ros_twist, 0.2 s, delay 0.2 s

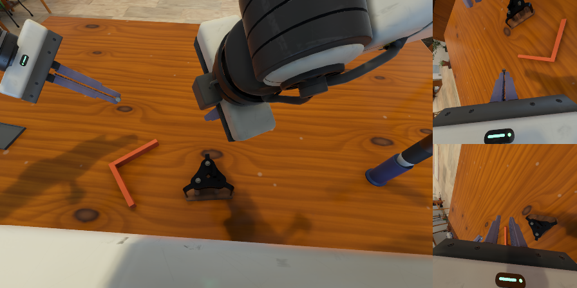R 397 36 190, 51 28 -82, -72 -39 -58, 25. L 462 266 140, 25 -59 -76, -76 37 -54, 4. Base. Head 4 57. Camera 140 5 458, 54 3 -84, 6 -100 0

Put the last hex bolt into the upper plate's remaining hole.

right_twist: {linear: {x: 0.033, y: 0.002, z: 0.020}, angular: {x: 0.73, y: 0.04, z: -0.73}}
right_gripper: {position: 0.025}
left_twist: {linear: {x: 0.004, y: -0.232, z: 0.024}, angular: {x: -0.21, y: 0.01, z: 0.06}}
left_gripper: {position: 0.000}
cmd_vel: {linear: {x: 0.000, y: 0.000}, angular: {z: 0.00}}
head: {pan: 0.00, tilt: 0.00}
